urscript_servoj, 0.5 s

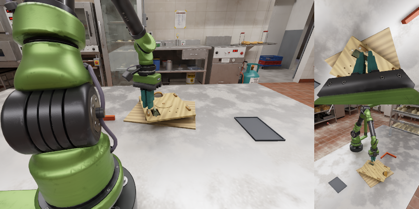R joints -11 22 -31 118 3 51 -13, 345 -101 71, 0 -1 -100, 51 86 -1, 12. Camera -174 -122 314, 90 -2 -43, -3 -100 -1
servoj([-0.1844, 0.3886, -0.5378, 2.0603, 0.0445, 0.8879, -0.2250])
rq_move(223)

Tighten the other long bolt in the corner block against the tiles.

servoj([-0.0368, 0.3604, -0.3505, 2.0611, -0.0571, 0.8753, -0.8778])
